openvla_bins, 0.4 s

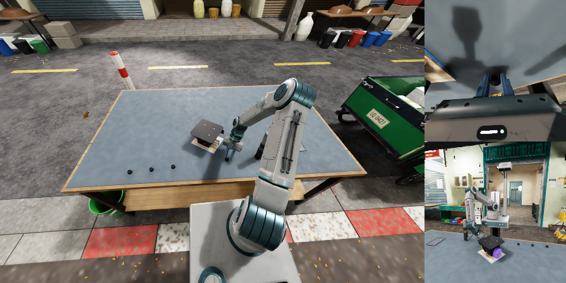R 95 100 865, -28 89 36, 86 40 -32, 24. Base. Camera 756, 0 -62 -78

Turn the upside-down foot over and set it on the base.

128 118 114 128 128 128 0 128 128 128
